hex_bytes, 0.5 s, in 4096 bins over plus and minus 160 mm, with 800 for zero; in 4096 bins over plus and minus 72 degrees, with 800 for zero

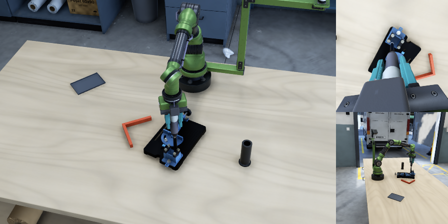R -33 1086 1050, 1 100 -3, -99 0 -16, 34. Camera 1287, -4 70 71, 100 5 0

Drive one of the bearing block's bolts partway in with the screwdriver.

7FE803833800800800FFB
